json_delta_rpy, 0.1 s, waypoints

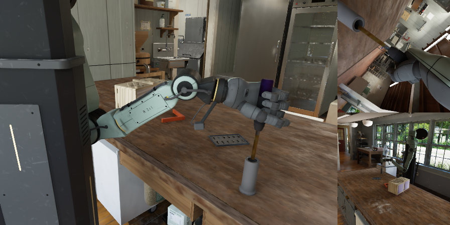R -142 -615 256, -76 -64 -9, 64 -76 -9, 0, tips 44 75 124, 27 48 79, 7 47 79, -13 43 73. Base. Camera -622 -312 425, 95 -3 -32, -3 -100 2

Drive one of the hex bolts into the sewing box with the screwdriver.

{"arm": {"position": {"x": -0.6, "y": -0.6, "z": 22.2}, "rotation": {"roll": -0.1, "pitch": -0.3, "yaw": -0.1}, "thumb": {"thumb_x": -0.7, "thumb_y": 3.3, "thumb_z": -2.2}, "index": {"index_x": 1.0, "index_y": 8.0, "index_z": -9.0}, "middle": {"middle_x": 0.2, "middle_y": 4.9, "middle_z": -5.0}, "ring": {"ring_x": -1.0, "ring_y": 8.0, "ring_z": -7.0}}}
